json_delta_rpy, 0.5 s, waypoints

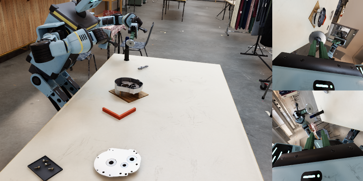R 386 -161 1058, -1 93 -36, -12 -36 -92, 24. L 468 140 1011, 0 -89 -46, 0 -46 89, 12. Base. Camera 822 -1590 1446, -15 89 -44, 98 19 5

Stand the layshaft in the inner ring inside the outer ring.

{"right": {"position": {"x": -11.6, "y": 87.0, "z": 20.7}, "rotation": {"roll": 20.8, "pitch": -7.1, "yaw": -0.1}}, "left": {"position": {"x": -33.4, "y": -92.7, "z": 60.6}, "rotation": {"roll": -24.2, "pitch": 0.0, "yaw": -0.1}, "grip": 0.00}, "base": {"forward": 0.0, "left": -0.1, "turn_left": 0.0}}
